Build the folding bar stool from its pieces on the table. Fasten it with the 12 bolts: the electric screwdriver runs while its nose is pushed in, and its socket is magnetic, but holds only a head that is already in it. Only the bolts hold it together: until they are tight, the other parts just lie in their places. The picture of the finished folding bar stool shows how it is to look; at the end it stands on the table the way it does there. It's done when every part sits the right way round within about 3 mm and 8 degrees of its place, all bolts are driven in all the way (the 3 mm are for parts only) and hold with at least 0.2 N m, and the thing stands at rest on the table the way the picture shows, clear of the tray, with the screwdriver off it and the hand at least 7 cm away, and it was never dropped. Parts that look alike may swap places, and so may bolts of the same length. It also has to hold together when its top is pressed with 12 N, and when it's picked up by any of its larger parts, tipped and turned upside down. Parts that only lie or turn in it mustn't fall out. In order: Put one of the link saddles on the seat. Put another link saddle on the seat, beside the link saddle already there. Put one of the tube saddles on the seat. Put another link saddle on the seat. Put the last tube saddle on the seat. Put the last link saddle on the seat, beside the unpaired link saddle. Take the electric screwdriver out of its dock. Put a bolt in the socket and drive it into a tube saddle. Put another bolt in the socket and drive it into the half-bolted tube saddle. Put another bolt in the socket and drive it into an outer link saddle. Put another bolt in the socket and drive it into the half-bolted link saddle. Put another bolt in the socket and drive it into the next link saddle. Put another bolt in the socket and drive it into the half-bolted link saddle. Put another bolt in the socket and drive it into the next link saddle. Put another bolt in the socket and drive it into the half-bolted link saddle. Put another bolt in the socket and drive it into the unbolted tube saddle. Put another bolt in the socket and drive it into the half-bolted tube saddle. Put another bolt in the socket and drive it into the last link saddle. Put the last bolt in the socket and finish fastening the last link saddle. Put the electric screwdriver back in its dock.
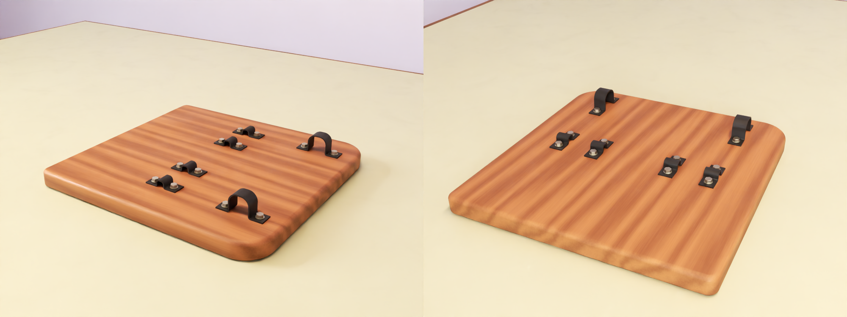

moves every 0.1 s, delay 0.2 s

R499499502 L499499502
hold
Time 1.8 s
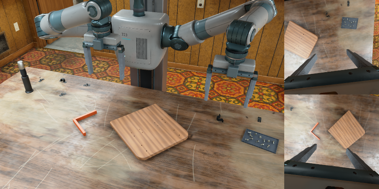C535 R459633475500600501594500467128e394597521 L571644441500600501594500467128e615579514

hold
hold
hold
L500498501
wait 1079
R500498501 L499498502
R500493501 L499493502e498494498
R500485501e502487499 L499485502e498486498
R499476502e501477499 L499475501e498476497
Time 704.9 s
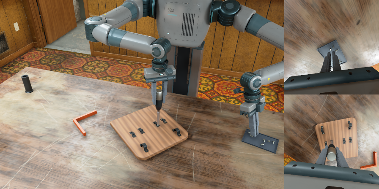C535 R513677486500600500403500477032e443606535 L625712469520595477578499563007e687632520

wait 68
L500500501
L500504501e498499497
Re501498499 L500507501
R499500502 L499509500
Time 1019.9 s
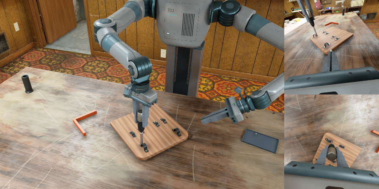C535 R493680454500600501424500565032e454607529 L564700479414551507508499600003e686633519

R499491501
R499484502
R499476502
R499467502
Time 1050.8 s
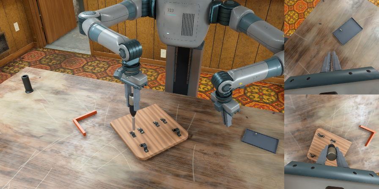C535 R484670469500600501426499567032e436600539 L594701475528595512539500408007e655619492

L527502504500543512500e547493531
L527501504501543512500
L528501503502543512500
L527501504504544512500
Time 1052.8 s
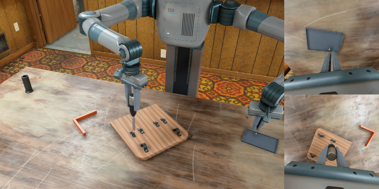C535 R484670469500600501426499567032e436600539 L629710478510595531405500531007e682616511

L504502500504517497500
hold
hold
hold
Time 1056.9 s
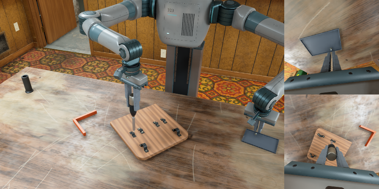C535 R484670469500600501426499567032e436600539 L632712477525591533421500562007e676618505

hold
hold
hold
hold
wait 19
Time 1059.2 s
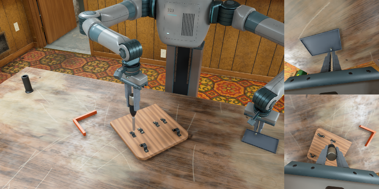C535 R484670469500600501426499567032e436600539 L632712477525591533421500562007e676618505

hold
hold
hold
hold
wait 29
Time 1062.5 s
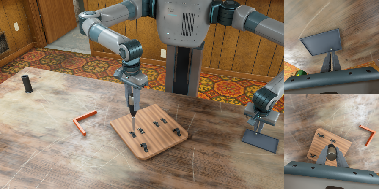C535 R484670469500600501426499567032e436600539 L632712477525591533421500562007e676618505

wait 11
R500501501 L500500501
R500506501 L499504501
R500512500 L499507500
R500514500 L499508500
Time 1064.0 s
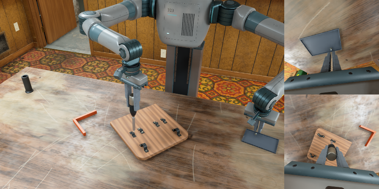C535 R484670469500600501426499567032e436600539 L632712477525591533421500562007e676618505

R499513500 L499507500
R499510501 L499505501
R499507502 L499503501
R500504502
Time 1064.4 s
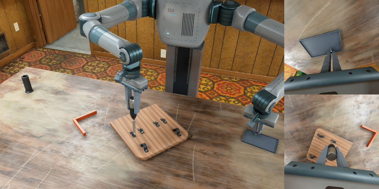C535 R485674468500600501426499567032e436603539 L631714477525591533421500562007e675619505

R500502502
hold
R500500502 L500499501500500500493
hold
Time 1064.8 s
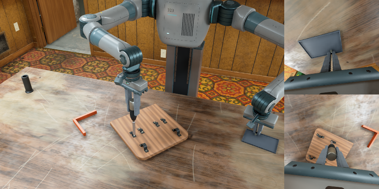C535 R484676468500600501426499567032e436604539 L631715477525591533421500562007e675619505

hold
R499499501
hold
R499499501
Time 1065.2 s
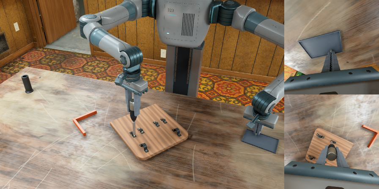C535 R485677469500600501426499567032e436604539 L631715477525591533421500562003e675620505

hold
hold
hold
hold
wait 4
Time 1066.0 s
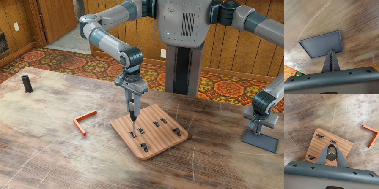C535 R484677468500600501426499567032e436604539 L631715477525591533421500562003e675620505

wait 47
R500499502
R499500503
R499501503
R499501502
hold
R500500502
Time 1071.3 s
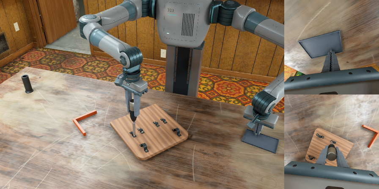C535 R484678469500600501426499567032e436605539 L631715477525591533421499562003e675620505

hold
hold
R499500502
hold
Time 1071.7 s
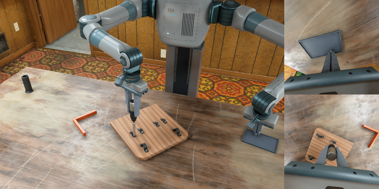C535 R485678469500600501426499567032e436605539 L631715477525591533421499562003e675620505

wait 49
R499499501
R499498501
hold
R499497500
R499498500
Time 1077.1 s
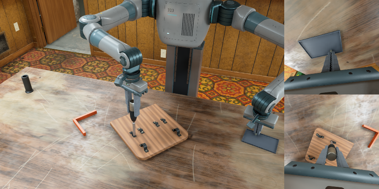C535 R484678469500600501426499567032e436605539 L631715477525591533421500562003e675620505

R499498501
hold
R500499502
hold
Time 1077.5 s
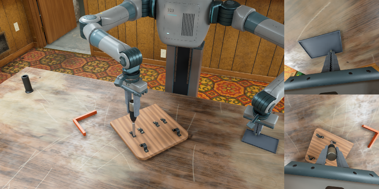C535 R484678469500600501426499567032e436605539 L631715477525591533421499562003e675620505

hold
hold
R499499501
hold
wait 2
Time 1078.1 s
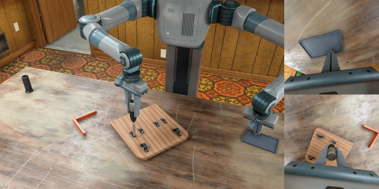C535 R484678469500600501426499567032e436605539 L631715477525591533421499562003e675620505

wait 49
R499501501 L499497501
R499503501 L499495501
R499504502 L499491501
R500506502 L499489501
R500506502 L499486501
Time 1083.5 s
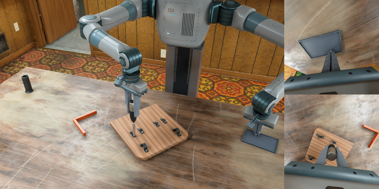C535 R484678469500600501426499567032e436605539 L631715477525591533421500562003e675619505

L499484501500498500500
R499505502 L498482502499492501500
R499505501 L496482503497485502500e509490507
R499506501 L492482504494475503500
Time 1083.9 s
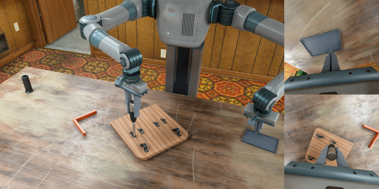C535 R484679469500600501426499567032e436606539 L631712477525591533421500562003e675618505

L487482504492467504500
R499506502 L482484504491461503500
R499506502 L478487503490457503500
L474489502489456502500
